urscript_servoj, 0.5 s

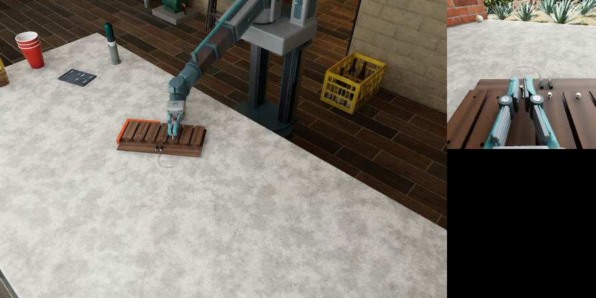R joints -9 73 102 102 98 -33 76, 843 252 53, 73 66 -17, 66 -75 -4, 6. Torso joints 555. Base. Camera 1465 1122 936, -52 -51 -68, -70 72 0
servoj([-0.1617, 1.2753, 0.102, 0.102, 1.7162, -0.5710, 1.3257])
rq_move(239)
set_torso([0.555])
set_base([0.000, 0.000, 0.0000])

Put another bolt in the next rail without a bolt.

servoj([-0.1614, 1.2646, 0.103, 0.103, 1.7325, -0.5728, 1.3060])
rq_move(254)
